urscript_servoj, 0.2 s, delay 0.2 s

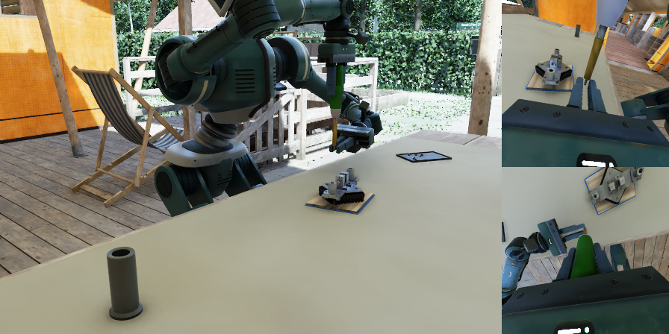R joints 114 6 -86 96 -67 94 91, 349 54 252, 1 -1 -100, 0 -100 1, 32. L joints 23 57 -46 119 -51 41 -77, 352 64 94, 3 -98 -19, -100 -4 1, 11. Torso joints 291. Base. Camera 1005 -1003 379, -65 71 -26, 74 67 -1
servoj([1.9876, 0.1113, -1.5050, 1.6738, -1.1629, 1.6413, 1.5850]) # right
rq_move(182) # right
servoj([0.4031, 0.9956, -0.7973, 2.0744, -0.8958, 0.7114, -1.3493]) # left
rq_move(230) # left
set_torso([0.291])
set_base([0.000, 0.000, 0.0000])

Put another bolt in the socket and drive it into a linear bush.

servoj([1.9928, 0.1192, -1.4994, 1.6694, -1.1580, 1.6500, 1.5763]) # right
rq_move(255) # right
servoj([0.3808, 1.0275, -0.7690, 2.0720, -0.8632, 0.7353, -1.3751]) # left
set_base([0.000, 0.000, 0.0001])
